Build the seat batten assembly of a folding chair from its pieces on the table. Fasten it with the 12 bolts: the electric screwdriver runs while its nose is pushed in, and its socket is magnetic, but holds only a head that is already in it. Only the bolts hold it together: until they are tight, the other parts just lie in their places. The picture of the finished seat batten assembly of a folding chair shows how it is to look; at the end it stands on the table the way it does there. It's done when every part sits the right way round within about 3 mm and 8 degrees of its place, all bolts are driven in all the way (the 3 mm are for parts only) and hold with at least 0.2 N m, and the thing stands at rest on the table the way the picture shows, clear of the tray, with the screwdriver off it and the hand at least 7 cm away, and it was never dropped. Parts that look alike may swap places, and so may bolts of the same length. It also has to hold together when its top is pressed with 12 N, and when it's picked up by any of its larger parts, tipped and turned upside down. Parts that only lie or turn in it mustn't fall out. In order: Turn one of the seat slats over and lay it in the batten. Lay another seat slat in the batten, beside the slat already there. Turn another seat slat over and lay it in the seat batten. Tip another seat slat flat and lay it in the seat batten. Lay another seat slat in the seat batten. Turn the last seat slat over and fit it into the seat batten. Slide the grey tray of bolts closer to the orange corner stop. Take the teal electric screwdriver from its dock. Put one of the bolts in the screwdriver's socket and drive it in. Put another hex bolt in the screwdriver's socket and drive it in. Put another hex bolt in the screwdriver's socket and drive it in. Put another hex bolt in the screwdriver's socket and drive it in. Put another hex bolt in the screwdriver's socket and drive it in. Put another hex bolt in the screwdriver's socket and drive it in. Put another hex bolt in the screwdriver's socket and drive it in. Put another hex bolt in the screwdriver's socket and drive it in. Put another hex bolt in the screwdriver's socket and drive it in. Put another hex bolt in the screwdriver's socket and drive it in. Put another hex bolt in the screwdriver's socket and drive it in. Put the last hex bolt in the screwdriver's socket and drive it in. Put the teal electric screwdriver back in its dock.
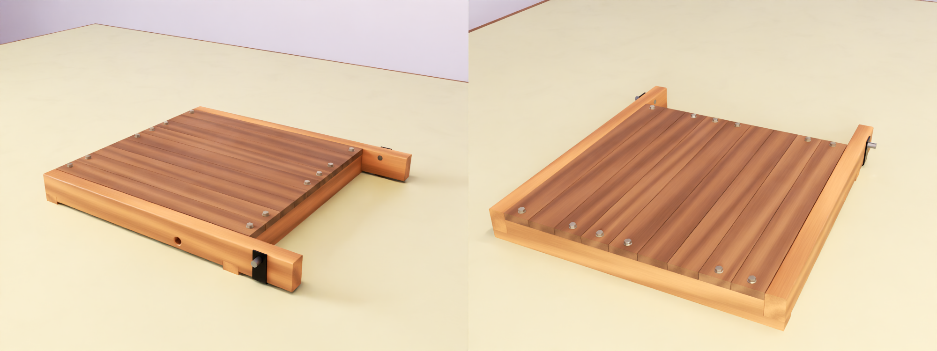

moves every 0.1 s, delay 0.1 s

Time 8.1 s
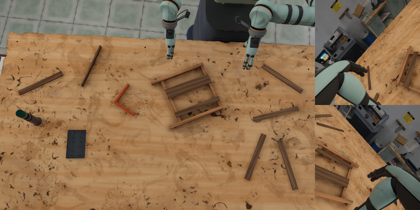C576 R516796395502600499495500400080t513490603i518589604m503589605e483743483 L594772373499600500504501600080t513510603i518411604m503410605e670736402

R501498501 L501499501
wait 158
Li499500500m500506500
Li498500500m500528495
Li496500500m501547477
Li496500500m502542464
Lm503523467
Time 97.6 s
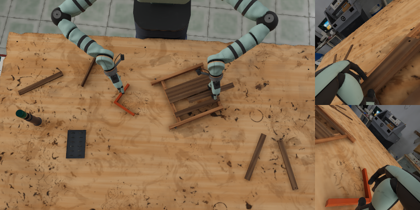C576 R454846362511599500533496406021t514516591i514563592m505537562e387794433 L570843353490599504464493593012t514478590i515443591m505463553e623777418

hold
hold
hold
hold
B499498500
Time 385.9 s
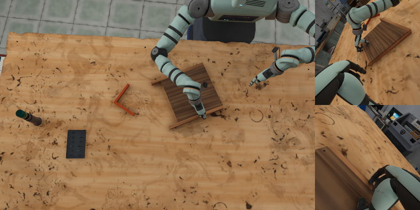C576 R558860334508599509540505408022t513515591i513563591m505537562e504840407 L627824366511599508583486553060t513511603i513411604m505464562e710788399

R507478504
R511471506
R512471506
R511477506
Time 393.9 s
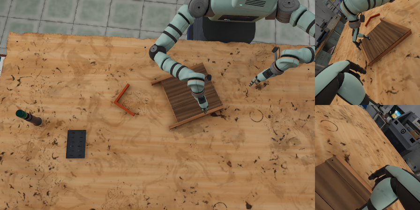C576 R557851341502599511538510408057t513492604i512586605m505537562e501832407 L627824366511599508583486553060t513511603i513411604m505464562e710788399

R490507511502501504500t499497499
R492506509501501503500
R495505505
R499504502
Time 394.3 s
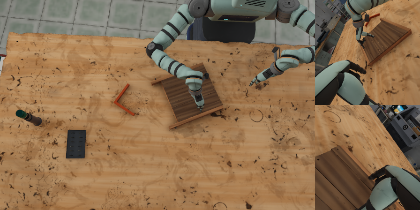C576 R553854345498599513536513408060t512489603i512588604m505537562e498833410 L627824366511599508583486553060t513511603i513411604m505464562e710788399

R500504501
R500504501
R500503501
R500502501i501501500
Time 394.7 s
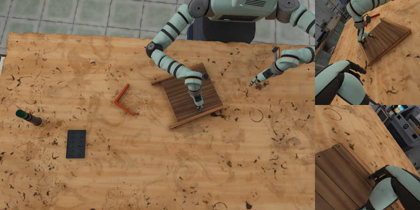C576 R553856345498599513536513408061t512489603i512588604m505537562e498834410 L628824366511599508583487553060t513511603i513411604m505464562e710788399

R501502500i501501500
hold
R501501499501500501500
R501501498
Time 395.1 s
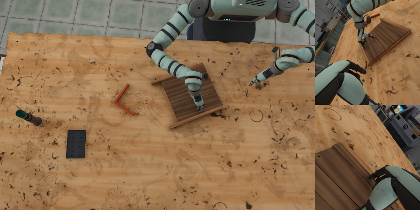C576 R553856344498599512536512408061t512489603i512588604m505537562e498834410 L627824366511599508583486553060t513511603i513411604m505464562e710788399

R499501498
R498501500
R497501500
R497500500i500501499
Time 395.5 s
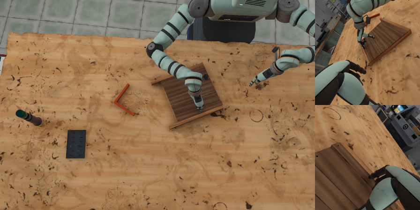C576 R553856344497599512536512408061t512489603i514589604m505537562e499834410 L628824366511599508583487553060t513511603i513411604m505464562e710788399

R498496500501500500500
R504489497500500498500t501509500i499496501
R516480490499499495500t501513497i499492499
R524476486498498494500t500516490i499488491
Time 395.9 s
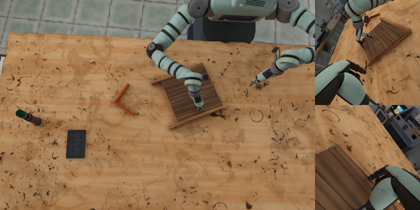C576 R557851340502599512538510408046t513500602i513580605m505537562e501832407 L627824366511599508583486553060t513511603i513411604m505464562e710788399

R524478486497498494500t500513488i500490489
R518484490497498495500t500511491i500491488
R508492496498499497500t501509495i501490493
Rt499500500i500499500
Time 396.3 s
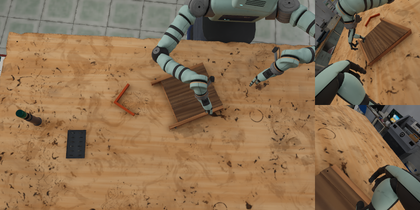C576 R564846336508599509541505409026t513513591i513567592m505537562e506831403 L628824366511599508584486553060t513511603i513411604m505464562e710788399

Rt500505499i501494498m500500498
R500498501t500511497i501490496m500500497
Rt501514496i502487495
Rt501510497m500500497
